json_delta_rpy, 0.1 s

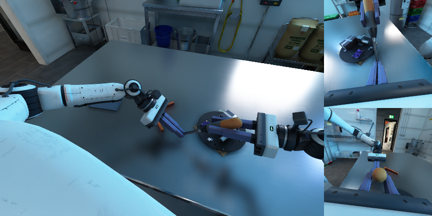R 478 59 918, -13 96 -25, 99 12 -7, 34. L 458 159 806, 13 -76 -63, -98 -17 0, 3. Base. Head 33 47. Camera 137 43 1322, 57 37 -74, 54 -84 0

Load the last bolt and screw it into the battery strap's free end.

{"right": {"grip": 0.00}, "left": {"position": {"x": -0.8, "y": -0.5, "z": -1.0}, "grip": 0.08}}
